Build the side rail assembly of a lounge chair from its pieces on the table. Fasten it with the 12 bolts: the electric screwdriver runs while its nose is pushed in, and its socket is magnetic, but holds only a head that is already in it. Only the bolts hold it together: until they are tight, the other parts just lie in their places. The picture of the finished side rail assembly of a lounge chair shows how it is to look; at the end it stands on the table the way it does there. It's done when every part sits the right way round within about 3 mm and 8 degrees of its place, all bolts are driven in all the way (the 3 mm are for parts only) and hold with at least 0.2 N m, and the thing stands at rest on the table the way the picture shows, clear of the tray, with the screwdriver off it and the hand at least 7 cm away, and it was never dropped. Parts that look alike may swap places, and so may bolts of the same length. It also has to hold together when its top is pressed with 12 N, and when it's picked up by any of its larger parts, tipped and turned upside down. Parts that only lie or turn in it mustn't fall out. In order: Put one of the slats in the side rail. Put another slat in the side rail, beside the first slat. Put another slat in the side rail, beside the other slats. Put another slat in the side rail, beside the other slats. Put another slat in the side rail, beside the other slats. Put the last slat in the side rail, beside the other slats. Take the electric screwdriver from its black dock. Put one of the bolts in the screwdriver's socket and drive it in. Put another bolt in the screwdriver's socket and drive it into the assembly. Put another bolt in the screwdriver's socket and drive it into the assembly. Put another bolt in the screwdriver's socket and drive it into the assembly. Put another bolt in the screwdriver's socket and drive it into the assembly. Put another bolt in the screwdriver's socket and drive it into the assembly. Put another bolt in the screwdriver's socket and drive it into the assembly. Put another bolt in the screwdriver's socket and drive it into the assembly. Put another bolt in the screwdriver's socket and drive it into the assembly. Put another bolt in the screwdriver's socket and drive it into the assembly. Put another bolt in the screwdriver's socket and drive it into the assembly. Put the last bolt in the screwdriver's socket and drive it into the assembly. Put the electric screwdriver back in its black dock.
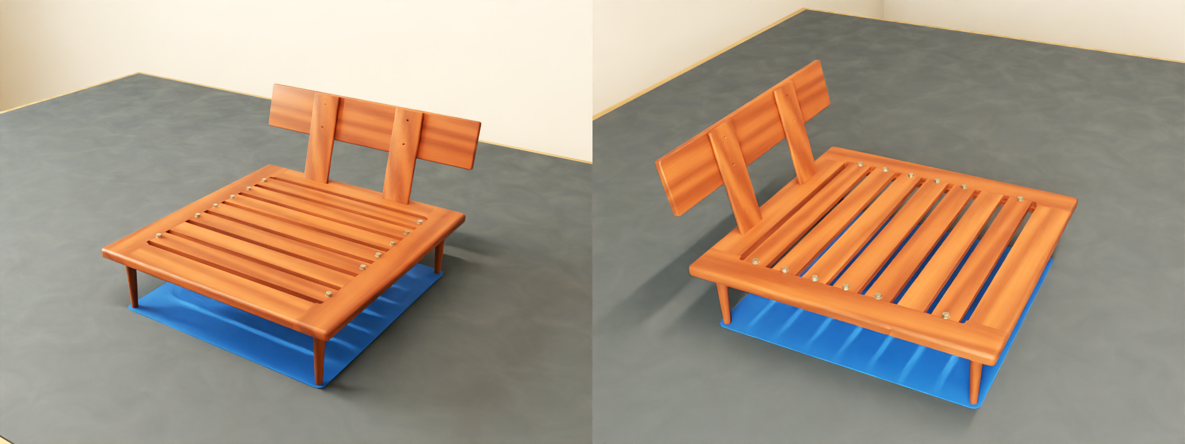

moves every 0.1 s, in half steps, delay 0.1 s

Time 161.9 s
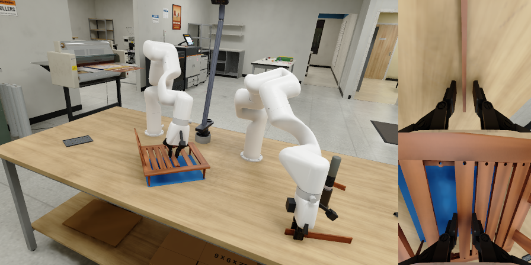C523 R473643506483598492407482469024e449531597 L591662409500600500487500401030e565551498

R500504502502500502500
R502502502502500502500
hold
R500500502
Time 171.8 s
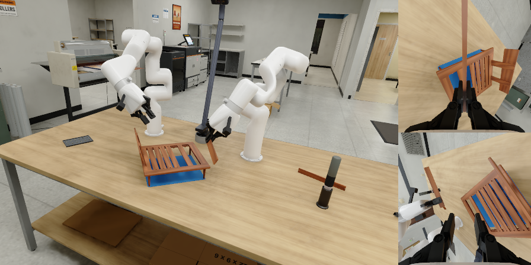C523 R448594491565570471436571530036e427525612 L511609482446584496416446493005e608531563

R509510495 L434464563500534514500
R506506497 L437468561502532514500
L436468563504532516500
R500500500 L436472563504530514500
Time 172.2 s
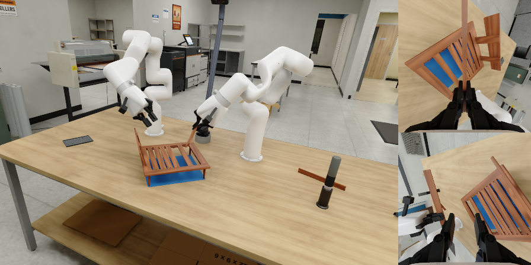C523 R450596490565570471436571530036e428526610 L497601496438578511423438514005e612532558

L437478559504528512500
L440490550503524510500e478492459
L445504542503518508500
L450514537503514506500
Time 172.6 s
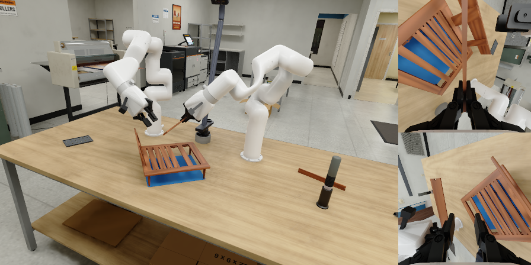C523 R450596490565570471436571530036e428526610 L483598508436573525432431527005e609531550

L455520528503508506500
L468522514501502504500
L475522509
L484516502
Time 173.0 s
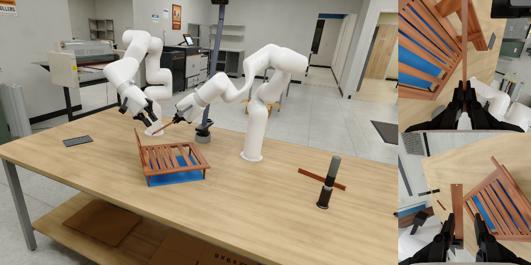C523 R450596490565570471436571530036e428526610 L475602514436571529436429530005e601528545

L490512503500500500500
L494506503
L498502502
hold
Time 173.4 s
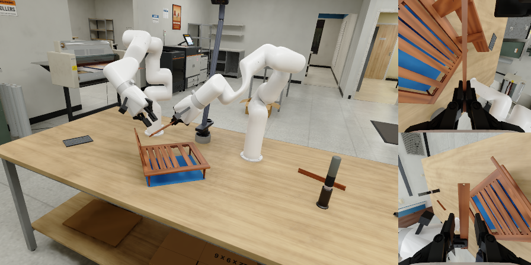C523 R450596490565570471436571530036e428526610 L473604515436571529436429530005e598527544

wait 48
R502500500
R506504497
R511510494
R517520492
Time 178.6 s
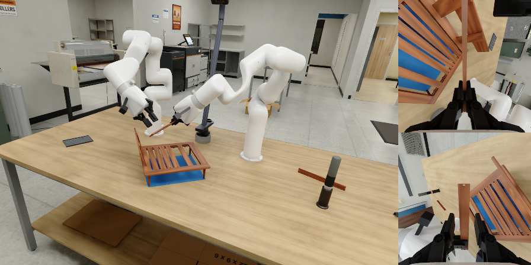C523 R451596490565570471436571530036e428526610 L473604515436571529436429530005e598527544

R521526489498500500500
R521524489
R517516492
R511508494
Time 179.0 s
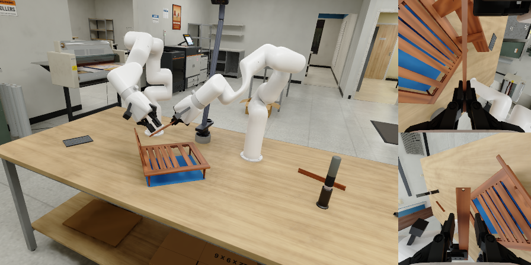C523 R455601488565570470436571529036e430526607 L473604515436571529436429530005e598527544

R508506497
R506506497
R504504497
hold
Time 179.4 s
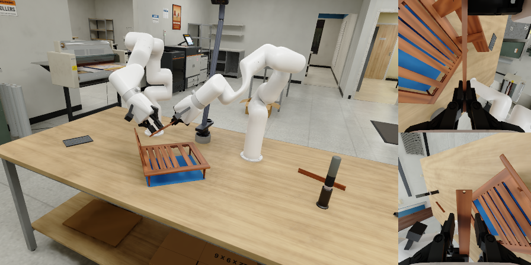C523 R457603487564570470436571529036e431526605 L473604515436571529436429530005e598527544

hold
hold
hold
R500500500500500500484
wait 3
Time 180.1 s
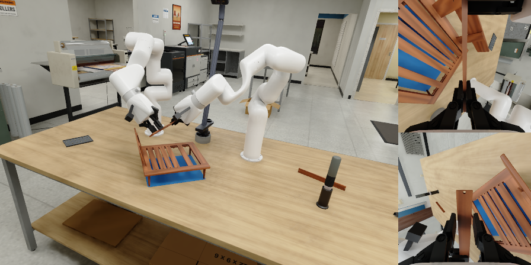C523 R457603487564570470436571529026e431526605 L473604515436571529436429530005e598527544

hold
hold
R500500500500500500495
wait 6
L500500500500500500516
hold
hold
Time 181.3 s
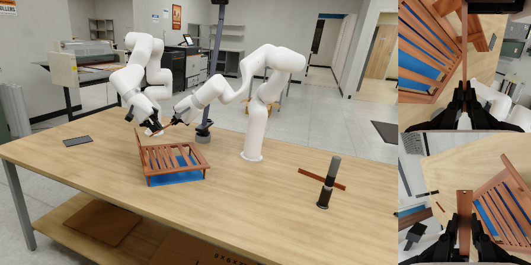C523 R457603487565570470436571529024e431526605 L473604515436571529436429530005e598527544

hold
hold
hold
hold
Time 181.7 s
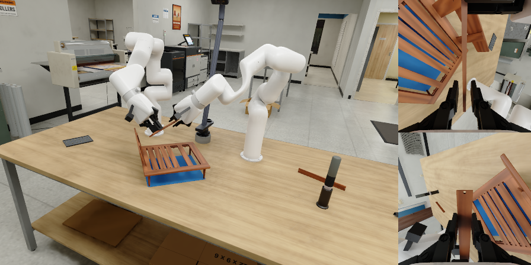C523 R457603487564570470436571529024e431526605 L473604515436571529436429530022e598527544

L504494497
L509488495500500500508
L519482491
R502502500500498502500 L529480492
R508506503503494508500 L542482484500496498500
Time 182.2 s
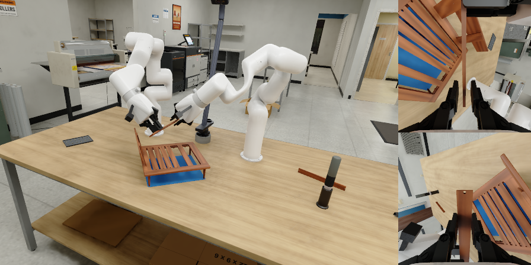C523 R457603487565570470436571529024e431526605 L475602514436571529436429530024e601528545

R517510506504488512500 L554488483499492496500
R525518509504482518500 L568494481497490494500
R528526512507480523500 L576498480497488492500
R539534517508472529500 L588508478496484488500e558532555
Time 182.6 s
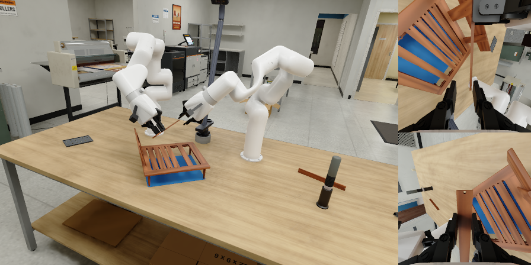C523 R460605488560576477428565525024e432527603 L487599510436572525433431527030e612532550

R543534519507468535500 L596516477496482488500
R545538520503466540500 L600524477498482486500
R545534520501464540500e535508487 L600528479498482486500
R541536521499464540500 L600530481498480486500
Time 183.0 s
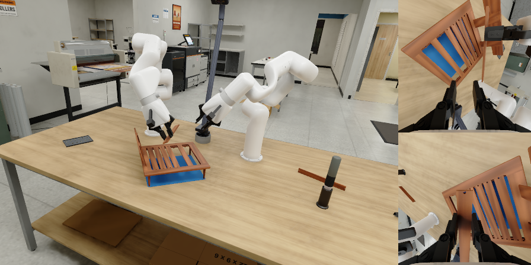C523 R469613492543590493410543509024e437528599 L507602505439578515425437519030e623539564

R541538521495464539500 L598528481498480486500
R541542519495468535500 L598528479498480486500
R537544517494474529500 L596530475498480486500
R526544513493478523500 L598530475500480486500e480520559
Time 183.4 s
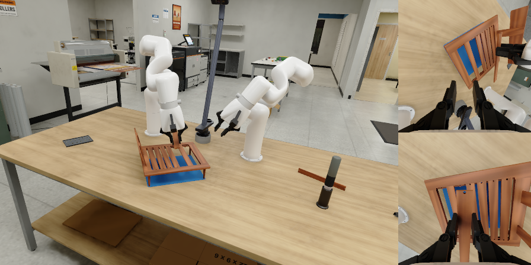C523 R478621497516599498403516483024e444530597 L529608501445583505417445508030e626548583

R519546510494484517500 L600528475502480486500
R513542506495490511500 L602528476502480486500
R510534501497494506500 L604526480500480484500
R504530499 L604524480500480484500e460502534
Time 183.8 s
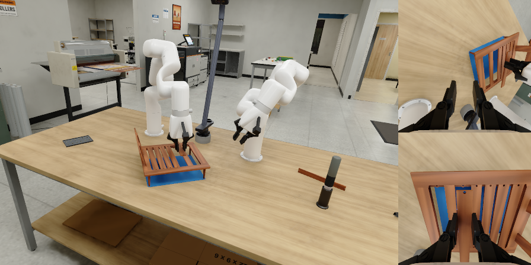C523 R483631499503600495405502470024e449532596 L550615495453588497412453494030e620553596

R502524500 L606524480502480486500
R500514498 L602526478504480485500
R500508498 L598530481504478485500
R500506500 L597532487504478485500
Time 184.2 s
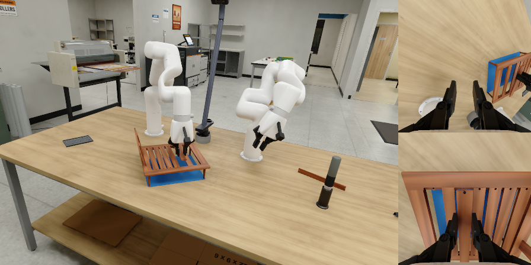C523 R483636499502600495405500469024e451533594 L573620491463592492410462480030e611551601

L598532495504478485500
L602534507504478485500e464484501
L599536519504476485500
L597534531506474485500
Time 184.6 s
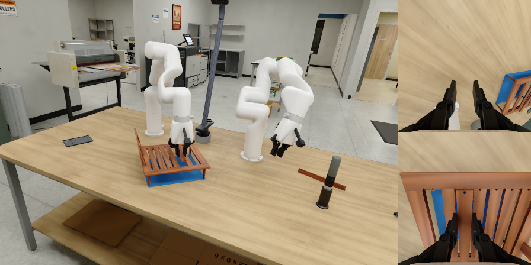C523 R483637499502600495405500469024e451533594 L594627490473596490411471465030e602546601

L586532537508476485500
L588536541508476485500
L588538541508474485500
L592538542510474485500e474472471
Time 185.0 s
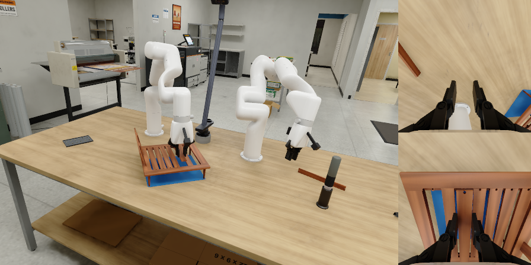C523 R483637499502600495405500469024e451533594 L614635498485598491417482447030e593544601

L590538540510476487500
L581536536509478489500
L571536533509482489500
L556534527507486491500
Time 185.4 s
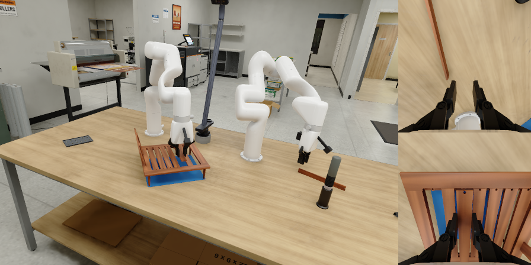C523 R483637499502600495405500469024e451533594 L632643507495600496427494432030e589537593

L537534521503490494500
L522530511501494496500
L509522505502496498500
L504516501
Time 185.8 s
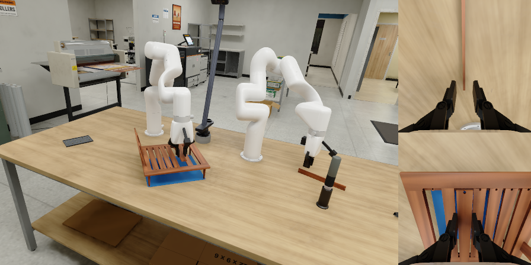C523 R483637499502600495405500469024e451533594 L641650511499600499432499426030e590532583

L502510500
hold
L500502500
hold
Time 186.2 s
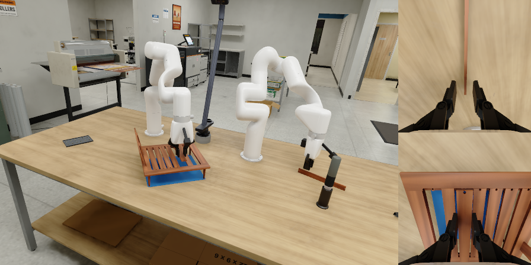C523 R483637499502600495405500469024e451533594 L642652511500600500433500426030e591531580

L500500500
hold
hold
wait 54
R500502500 L500504500
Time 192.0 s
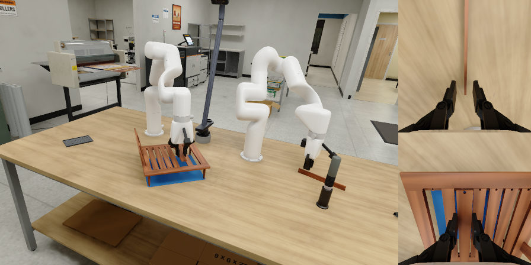C523 R483637499502600495405500469024e451533594 L642652511500600500433500426030e591530580

R500508502 L500512502
R501516504 L498520502
R500524502 L498528500
R500524500 L497530496
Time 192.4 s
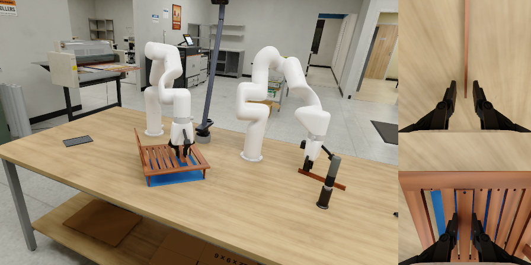C523 R483639499502600495405500469024e451534594 L642656512500600500433500426030e592530577

R500518502 L498526498
R500508502 L500520500
R501504504 L502514502
R501502504 L502508500
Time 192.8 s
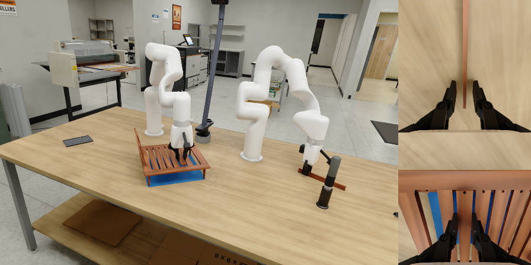C523 R483643499502600495405500469024e452534592 L642661511500600500433500426030e594527568

hold
R500502502 L500502500
R500504500502500502500 L500502500
R500506500
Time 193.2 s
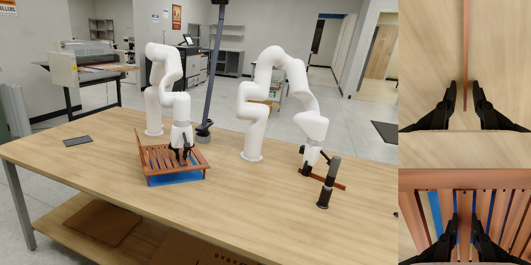C523 R483643500502600495405500469024e452534593 L642662511500600500433500426030e595527566

hold
R498502500500500500500
hold
hold
R500500500
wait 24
R500500500500500500515 L500500500500502500470
R500500500500500500512
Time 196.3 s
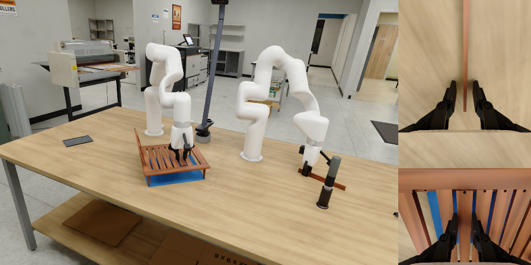C523 R483643500501600496405500469024e453535592 L642662511500600500433500426030e595527565

hold
R500500500
hold
hold
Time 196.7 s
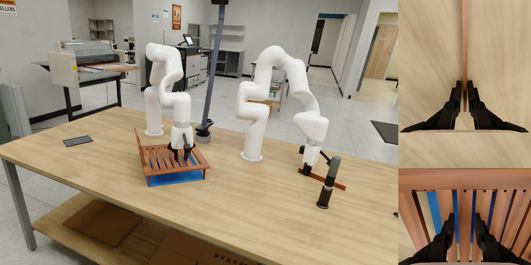C523 R483643500501600497405500469036e453535592 L642662511500600500432500426008e595527566

hold
hold
hold
hold
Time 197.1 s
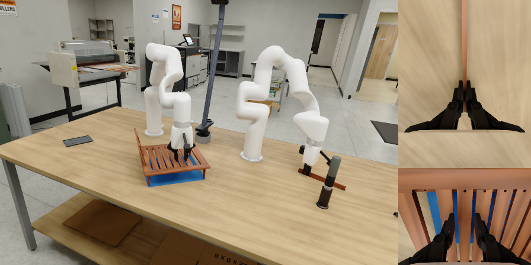C523 R483643500501600497405500469036e453535592 L642662511500600500432500426005e595527566

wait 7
L500498500
R500494500 L500494500
R500486500 L498488498
R500478500 L498480498e495508541
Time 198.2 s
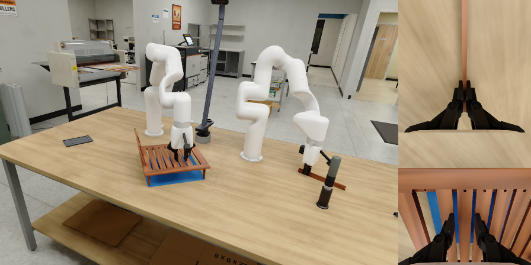C523 R483643500501600497405500469036e453535592 L642661511500600500432500427005e595527567

R501472504 L497470496
R496464503501502496500 L496462499
R490454501503506494500 L490452499500502502500
R478450499505510491500 L478442501498506502500
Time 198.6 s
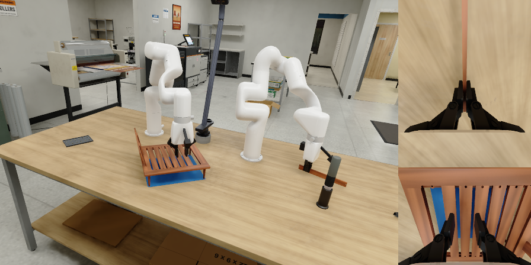C523 R483637500502600497405501469036e451533594 L641655511500600499432500426005e592530577

R473446497504512487500 L466436501497508504500
R461448495506518481500 L453436498497510506500
R459448493505520479500 L440438492495514509500
R459450493505522477500 L426442488495518511500
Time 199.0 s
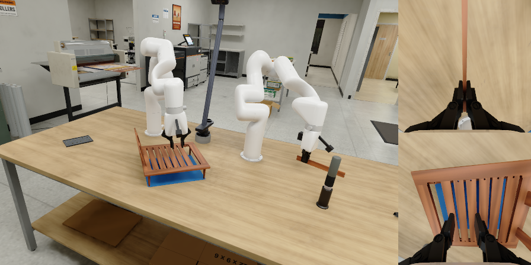C523 R477626500512599499403511479036e444530598 L634642511498600497428496430005e585539596

R459450491505524475500 L417444483493520511500e500558563
R455452492504524473500 L408450478494524513500
R457456494503522473500 L406456472494524515500
R455454492501524474500 L402462465492524515500
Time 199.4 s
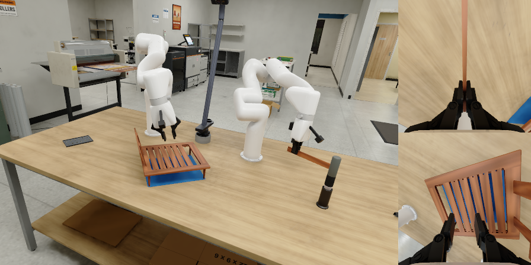C523 R468615498529596499404529497036e438528601 L617630507491599492420488442005e584551610

R457452492501524474500 L400466459492526517500
R456448490499524474500 L394470460494528517500
R458450489499522474500 L392472464494526517500e566500483
R460452491497522474500 L393476472494524517500
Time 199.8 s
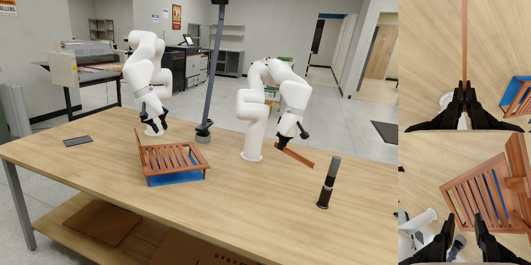C523 R458604496547588491413547513036e432526606 L596622499480597490412477459005e594554611

R457452492495524476500 L394474478494524517500
R464458491495522478500 L397472487494524517500
R475470493495518480500 L398474495496524519500
R483482492496514482500 L398476506496524519500
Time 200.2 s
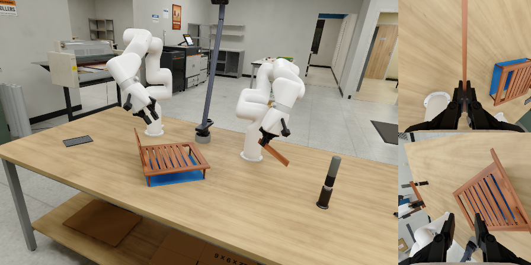C523 R450594494559578480426562525036e428525610 L574616495468594491409467476005e605553606

R490492489496512486500 L397476512496524517500e552502469
R503506490497508492500 L393474516498524516500
R509514489497506496500 L393472516500524516500
R515518490 L397474518500522516500
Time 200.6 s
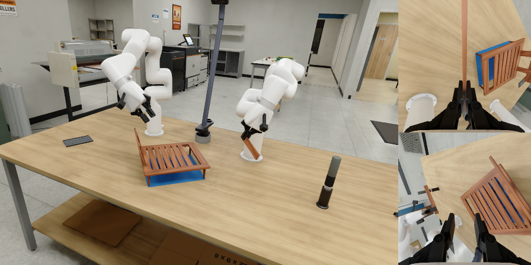C523 R448592492564571472435570530036e427525612 L552611497457590496410456492005e616553599

R517518494 L394476522500522518500
R512512496 L394476524500522518500
R508508497 L394474524500524516500
R504504499 L394474522502524516500e507462414
